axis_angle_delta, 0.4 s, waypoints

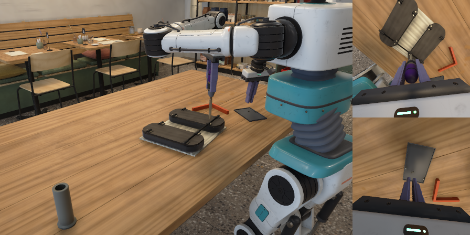R 455 -180 63, 20 -4 -98, 20 98 0, 8. L 377 140 206, 0 1 -100, 94 -35 0, 32. Base. Camera -483 880 565, 76 -51 -40, -55 -83 0

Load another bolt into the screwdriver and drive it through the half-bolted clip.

right position: -0.2 -0.3 -1.0; rotation: -0.02 -0.02 -1.00 31.0; gripper: 0.9
left position: 0.0 0.0 0.1; gripper: 0.0
base: 0.0 0.0 0.0
